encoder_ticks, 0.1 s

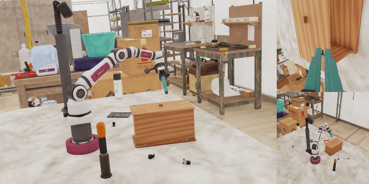R joints -24 55 50 -82 124 -2, 475 47 225, -8 -71 -70, 24 66 -71, 6. Camera -60 -1504 608, 23 95 -22, 96 -25 -8
1777,2673,2617,1117,3463,2028,6

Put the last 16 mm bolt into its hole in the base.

1827,2677,2567,1131,3494,2127,0
